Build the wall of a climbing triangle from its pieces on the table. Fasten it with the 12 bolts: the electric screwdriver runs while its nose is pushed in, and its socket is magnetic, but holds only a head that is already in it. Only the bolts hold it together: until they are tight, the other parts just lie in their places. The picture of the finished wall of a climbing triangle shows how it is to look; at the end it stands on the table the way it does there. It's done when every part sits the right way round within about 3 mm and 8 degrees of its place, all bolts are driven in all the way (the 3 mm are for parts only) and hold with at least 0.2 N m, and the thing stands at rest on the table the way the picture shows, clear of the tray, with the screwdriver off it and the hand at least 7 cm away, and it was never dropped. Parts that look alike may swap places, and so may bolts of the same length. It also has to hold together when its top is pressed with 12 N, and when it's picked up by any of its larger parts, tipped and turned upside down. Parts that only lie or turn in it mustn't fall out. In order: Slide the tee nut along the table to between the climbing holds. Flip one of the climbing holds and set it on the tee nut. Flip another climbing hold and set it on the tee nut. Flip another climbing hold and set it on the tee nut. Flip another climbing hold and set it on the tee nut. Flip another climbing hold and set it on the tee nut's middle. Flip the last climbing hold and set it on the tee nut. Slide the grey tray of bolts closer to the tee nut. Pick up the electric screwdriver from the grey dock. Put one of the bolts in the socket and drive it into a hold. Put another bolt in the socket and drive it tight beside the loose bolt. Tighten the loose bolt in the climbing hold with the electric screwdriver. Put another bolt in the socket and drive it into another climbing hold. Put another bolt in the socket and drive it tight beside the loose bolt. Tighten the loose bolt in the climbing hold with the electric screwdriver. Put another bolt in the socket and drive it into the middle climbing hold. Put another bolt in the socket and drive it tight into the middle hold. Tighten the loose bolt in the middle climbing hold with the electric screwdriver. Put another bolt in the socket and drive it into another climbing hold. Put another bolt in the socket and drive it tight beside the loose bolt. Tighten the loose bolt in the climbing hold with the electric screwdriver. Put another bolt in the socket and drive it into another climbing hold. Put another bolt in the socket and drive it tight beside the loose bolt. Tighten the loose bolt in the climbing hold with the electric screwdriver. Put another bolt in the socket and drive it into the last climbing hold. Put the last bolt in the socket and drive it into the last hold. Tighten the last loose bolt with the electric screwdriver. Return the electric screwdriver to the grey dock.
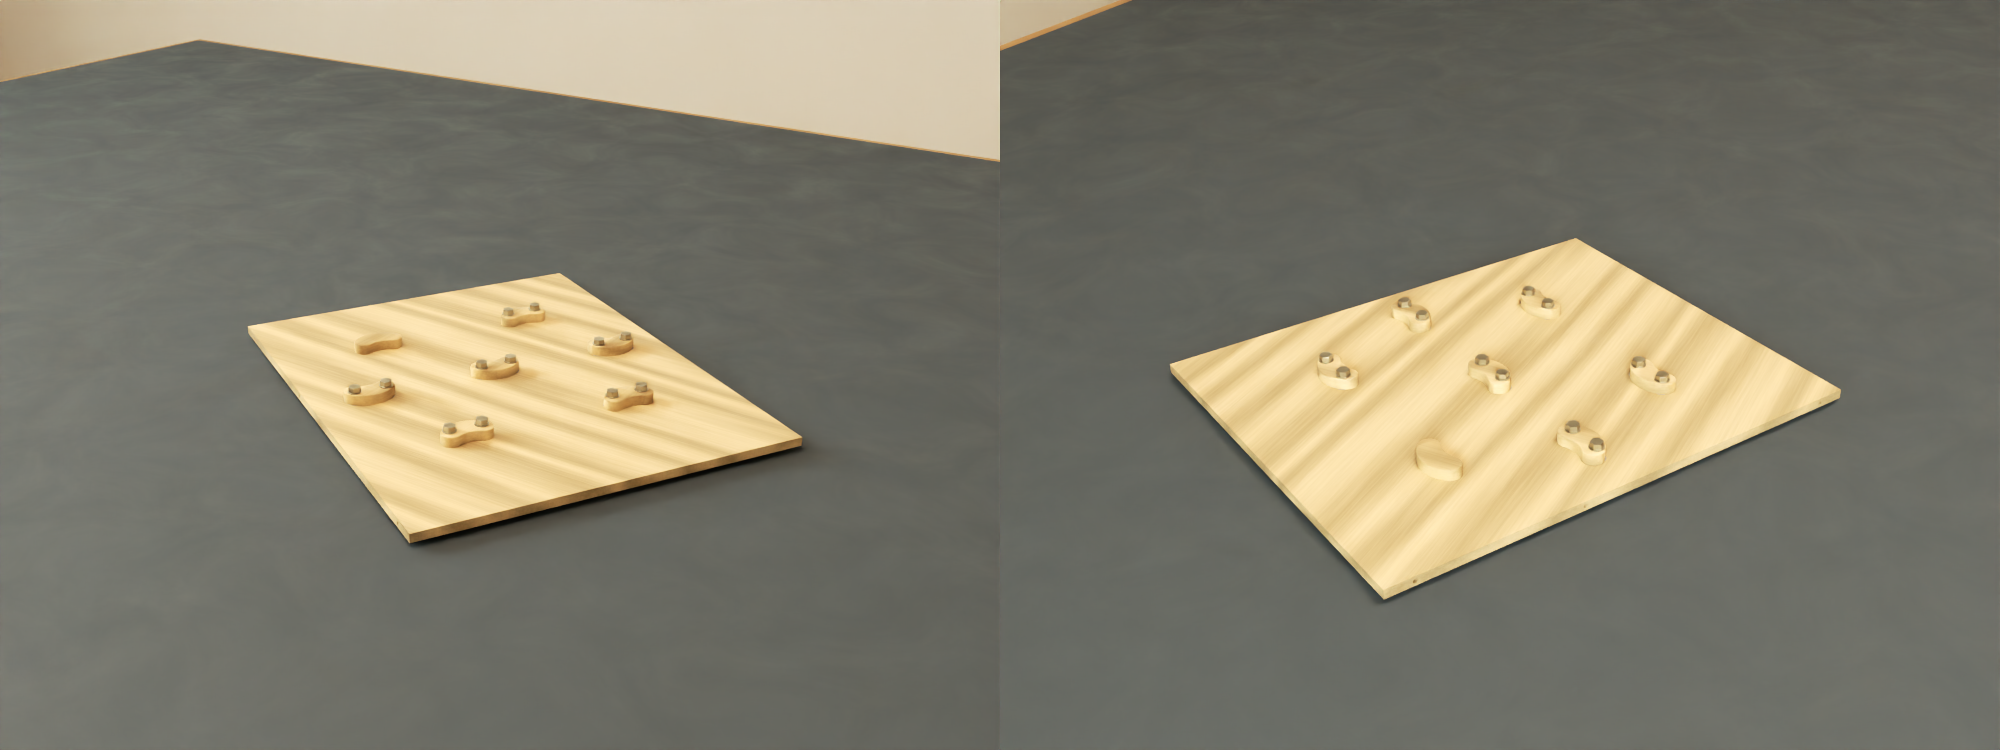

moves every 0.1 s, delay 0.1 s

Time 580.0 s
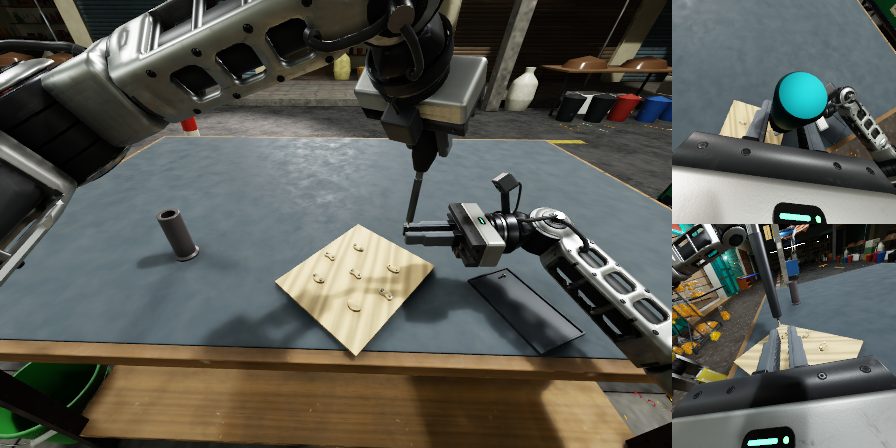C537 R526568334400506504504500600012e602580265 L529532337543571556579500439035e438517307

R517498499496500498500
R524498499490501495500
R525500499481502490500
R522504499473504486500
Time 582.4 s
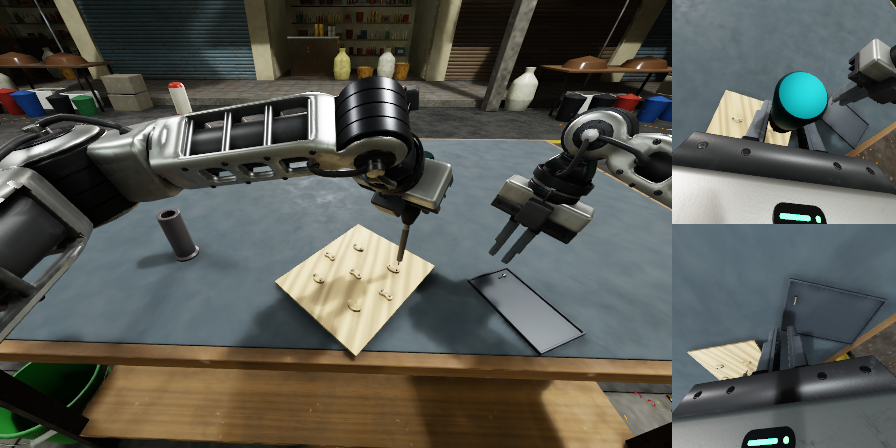C537 R571581334484599501564511424012e615544272 L529557339543571556580500439035e434530309

R512516498498522488500 L500504499
R507520498499512493500
R503518499499505497500
R500513500500502499500
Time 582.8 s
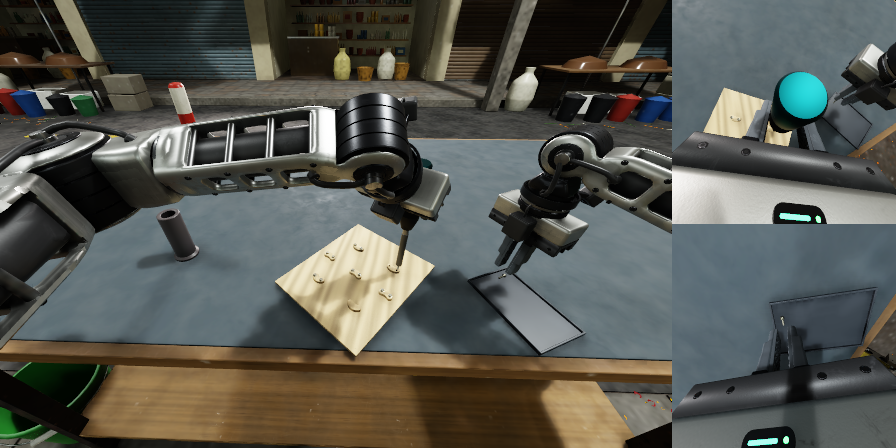C537 R576588333500600500541500409012e614545273 L529559339543571556580500439035e434531309

R500507500
R500502500
hold
hold
hold
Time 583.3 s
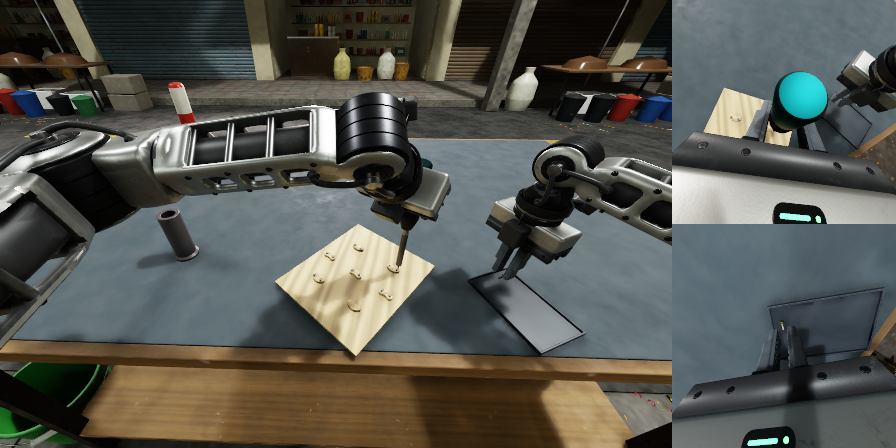C537 R575591333500600500540500409012e614546273 L529559339543571556580500439035e434531309

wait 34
R502500501
R504501502
R505501502
R505501502
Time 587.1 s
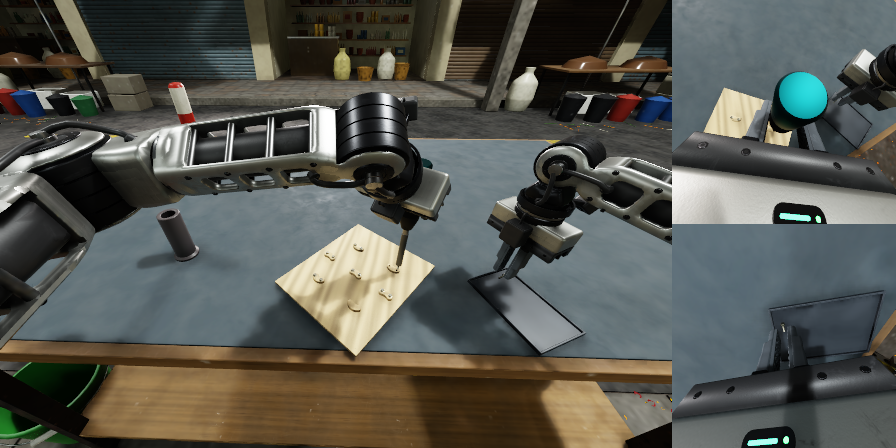C537 R577591334500600500540500409012e614546273 L529559339543571556580500439035e434531309

R505501503
R505501503
R504501502
R504502501
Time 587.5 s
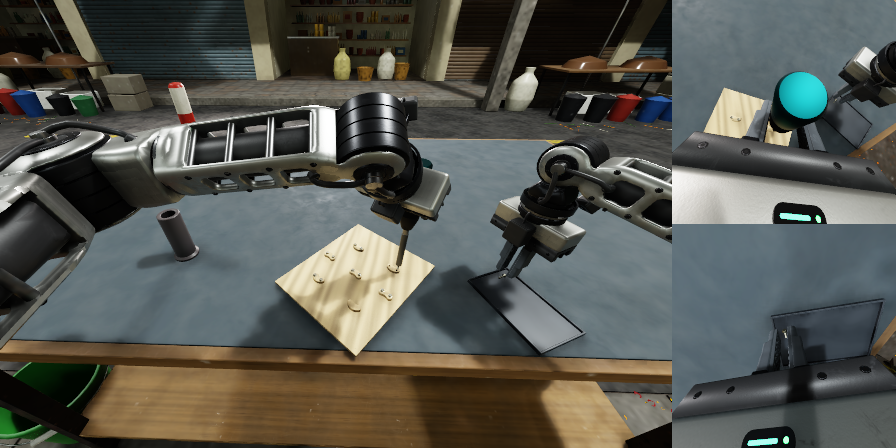C537 R579592335500600500540500409012e614546273 L529559339543571556580500439035e434531309

R503503501
R501505501
R500505500
R500505500
